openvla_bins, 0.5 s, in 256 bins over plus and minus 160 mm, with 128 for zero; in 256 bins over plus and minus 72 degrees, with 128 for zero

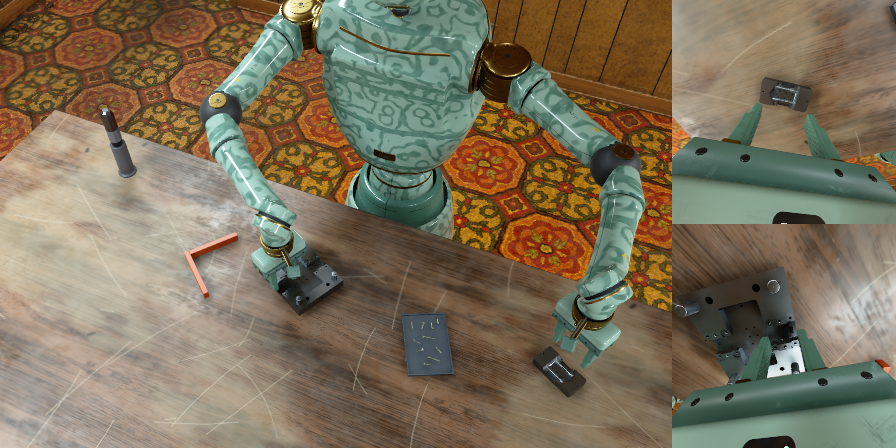R -120 123 1509, 2 64 77, -77 50 -39, 38. L 459 242 1302, 2 63 77, -59 -62 52, 60. Base. Camera 1279, -2 -63 -77

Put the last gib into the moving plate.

126 129 130 128 128 128 64 128 128 128 128 128 128 139 128 128 128
